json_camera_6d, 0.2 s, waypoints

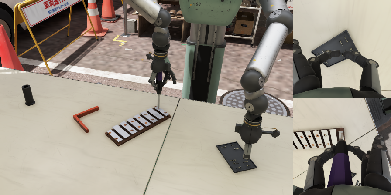R 60 -57 1273, 0 83 56, 76 -36 54, 22, tips 0 -22 144, 23 87 142, 0 18 145, -23 78 145. L 379 216 1046, 5 84 54, -34 52 -78, 6, tips 0 12 129, 23 -103 129, 0 -11 131, -23 -102 129. Base. Camera 808, 1 -83 -56
{"right": {"position": [0.060, -0.057, 1.273], "rotation": [-0.649, -0.427, 0.630, 0.761, -0.359, 0.541], "gripper": 0.022, "thumb": [0.000, -0.022, 0.144], "index": [0.023, 0.087, 0.142], "middle": [0.000, 0.018, 0.145], "ring": [-0.023, 0.078, 0.145]}, "left": {"position": [0.379, 0.216, 1.046], "rotation": [0.938, 0.147, -0.313, -0.343, 0.520, -0.782], "gripper": 0.006, "thumb": [0.000, 0.012, 0.129], "index": [0.023, -0.103, 0.129], "middle": [0.000, -0.011, 0.131], "ring": [-0.023, -0.102, 0.129]}, "base": [0.000, 0.000, 0.000]}

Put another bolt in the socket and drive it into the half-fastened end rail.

{"right": {"position": [0.059, -0.055, 1.276], "rotation": [-0.649, -0.429, 0.629, 0.761, -0.360, 0.539], "gripper": 0.007, "thumb": [0.000, 0.001, 0.135], "index": [0.023, 0.089, 0.140], "middle": [0.000, -0.016, 0.126], "ring": [-0.023, 0.078, 0.145]}, "left": {"position": [0.379, 0.216, 1.046], "rotation": [0.938, 0.147, -0.314, -0.343, 0.520, -0.782], "gripper": 0.006, "thumb": [0.000, 0.013, 0.129], "index": [0.023, -0.103, 0.129], "middle": [0.000, -0.011, 0.131], "ring": [-0.023, -0.102, 0.130]}, "base": [0.000, 0.000, 0.000]}
